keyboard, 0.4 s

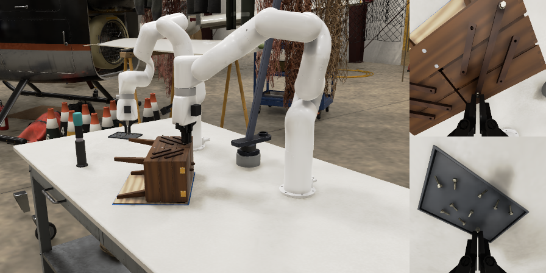R -393 591 2212, 0 98 -21, 98 4 21, 2. L -73 449 1582, 0 100 0, 57 0 82, 5. Camera 635, 0 27 96, 100 2 0

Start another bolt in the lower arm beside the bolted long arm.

R> r29 w1 x2 L> f1 w1 x5
